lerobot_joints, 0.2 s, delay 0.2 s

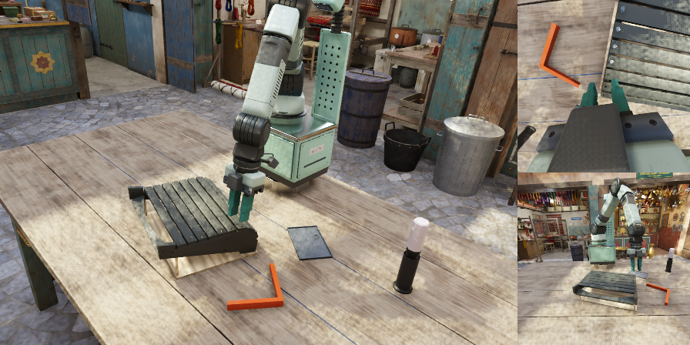R joints -42 42 -12 110 11 21 18, 425 218 147, 17 2 -99, 10 -100 0, 28. Camera 998 838 713, -63 -62 -47, -71 70 5
{"j1.pos": -41.9, "j2.pos": 41.5, "j3.pos": -12.5, "j4.pos": 110.1, "j5.pos": 10.6, "j6.pos": 20.7, "j7.pos": 17.8, "grip.pos": 30}

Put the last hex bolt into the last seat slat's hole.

{"j1.pos": -31.9, "j2.pos": 37.1, "j3.pos": 2.6, "j4.pos": 114.8, "j5.pos": -0.5, "j6.pos": 20.4, "j7.pos": -8.5, "grip.pos": 30}
